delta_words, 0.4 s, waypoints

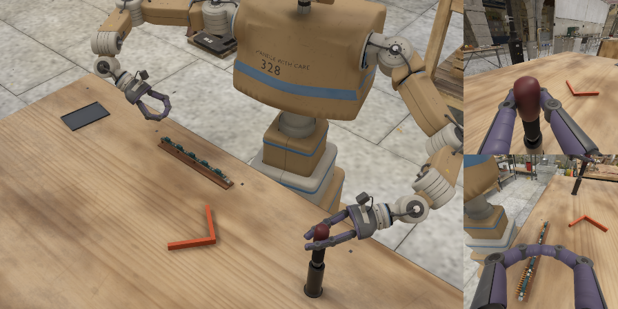R -209 1008 1294, 77 50 -40, -46 -1 -89, 0, tips 0 -6 130, 0 5 130. L 170 968 803, -98 17 -14, -15 -2 99, 11, tips 0 -9 149, 0 -37 157. Base. Camera 1178, -1 67 74, 100 1 0

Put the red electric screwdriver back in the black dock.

R right 0t500502498i500495497 L down 8 tipaway 0 close 11t510454462i489560485
